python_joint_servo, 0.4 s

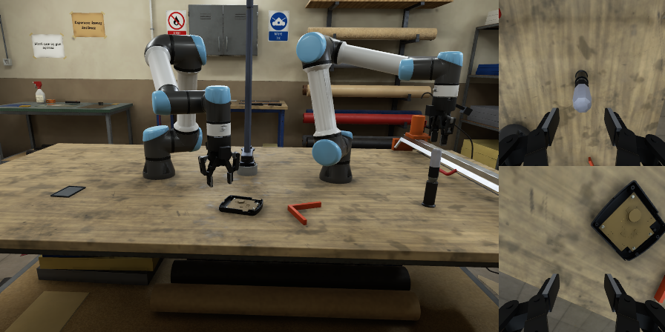R joints 23 18 99 117 90 -6, 543 -66 908, -1 1 -100, -50 87 1, 60. L joints -62 -13 114 103 90 28, 361 709 1021, 1 2 -100, 100 0 1, 61. Camera 1589 66 1260, -96 -3 -28, -4 100 1
right.servo_j([0.407, 0.322, 1.719, 2.038, 1.572, -0.112])
right.gripper.move(0.060)
left.servo_j([-1.089, -0.225, 1.998, 1.796, 1.573, 0.483])
left.gripper.move(0.061)

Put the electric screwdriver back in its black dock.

right.servo_j([0.407, 0.322, 1.719, 2.037, 1.573, -0.112])
left.servo_j([-1.090, -0.219, 1.963, 1.757, 1.569, 0.482])
left.gripper.move(0.065)
